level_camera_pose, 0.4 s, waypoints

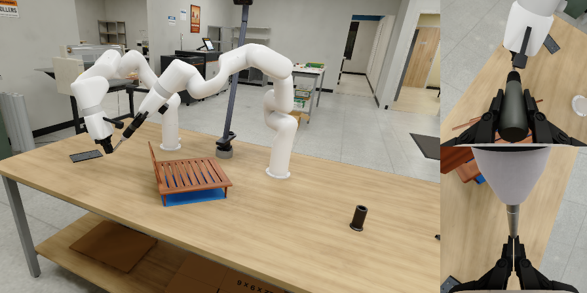R -443 460 1032, 31 95 -5, -17 0 -99, 2. L -299 321 1009, -63 77 9, -6 -17 98, 32. Camera 646, 2 38 92, 100 -5 0
R389615508531595495483500401002 L425580502437577509494483598032

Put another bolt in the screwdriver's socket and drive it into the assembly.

R389615508531595495483500401012 L425580502436577509494483598000
